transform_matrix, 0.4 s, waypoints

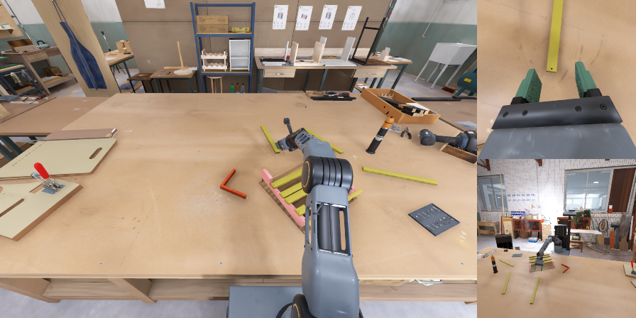R 787 -66 853, 75 16 -64, 39 -89 23, 60. Base. Camera 25 167 1383, 76 1 -65, 1 -100 0
matrix: 0.532 0.389 0.752 0.787 0.422 -0.892 0.163 -0.066 0.734 0.231 -0.639 0.853; gripper: 0.060
base: 0.000 0.000 0.000

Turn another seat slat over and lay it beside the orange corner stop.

matrix: 0.600 0.187 0.778 0.815 0.113 -0.982 0.149 -0.056 0.792 -0.002 -0.611 0.839
